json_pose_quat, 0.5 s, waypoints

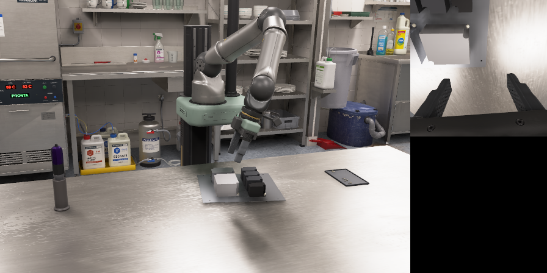R 596 -101 161, -5 -35 -94, 99 -14 0, 76. Base. Camera 1755 -597 595, -91 31 -29, 32 95 2
{"arm": {"position": [0.596, -0.101, 0.161], "rotation": [0.117, 0.742, 0.646, -0.134], "gripper": 0.076}, "base": [0.000, 0.000, 0.000]}

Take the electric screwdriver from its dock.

{"arm": {"position": [0.554, -0.194, 0.212], "rotation": [0.085, 0.493, 0.864, -0.050]}}
